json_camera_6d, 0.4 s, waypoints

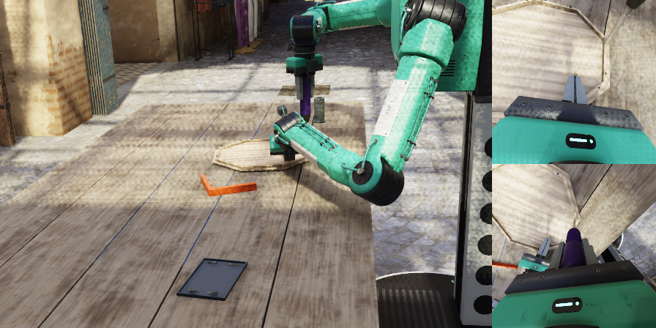R 186 -217 1944, 5 95 31, 81 -22 54, 33. L 128 -21 1893, 4 37 93, 100 -4 -2, 2. Base. Camera 589, -5 -95 -31
{"right": {"position": [0.186, -0.217, 1.944], "rotation": [-0.580, -0.224, 0.783, 0.813, -0.219, 0.539], "gripper": 0.033}, "left": {"position": [0.128, -0.021, 1.893], "rotation": [-0.031, -0.927, 0.373, 0.999, -0.042, -0.022], "gripper": 0.002}, "base": [0.000, 0.000, 0.000]}

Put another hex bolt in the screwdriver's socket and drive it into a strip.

{"right": {"position": [0.187, -0.213, 1.945], "rotation": [-0.580, -0.223, 0.784, 0.813, -0.218, 0.539], "gripper": 0.023}, "left": {"position": [0.128, -0.020, 1.893], "rotation": [-0.033, -0.926, 0.376, 0.999, -0.044, -0.022], "gripper": 0.000}, "base": [0.000, 0.000, 0.000]}
